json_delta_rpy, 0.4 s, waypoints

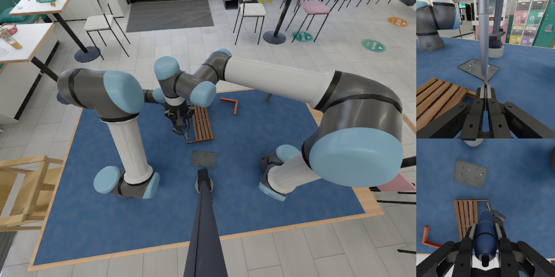R 282 67 280, 0 0 -100, -5 100 0, 30. L 308 79 61, -88 -37 -30, -39 92 0, 2. Camera -99 -8 843, 43 -6 -90, -13 -99 0

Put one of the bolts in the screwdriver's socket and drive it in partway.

{"right": {"position": {"x": 0.5, "y": 0.7, "z": -1.1}, "rotation": {"roll": 0.2, "pitch": -0.1, "yaw": 0.0}, "grip": 0.00}, "left": {"position": {"x": 0.0, "y": -0.2, "z": 0.1}, "grip": 0.00}}
